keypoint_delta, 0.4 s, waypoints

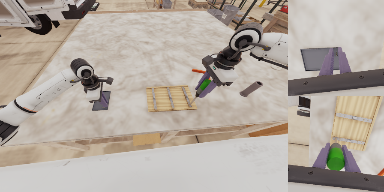R 287 391 296, -2 100 0, -9 -1 100, 37. L -230 497 287, 0 100 0, 16 0 -99, 14. Base. Camera 548, 0 82 57, 100 0 0

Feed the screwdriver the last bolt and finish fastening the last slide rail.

R502503500497500509499500489 L500500500 B500500500
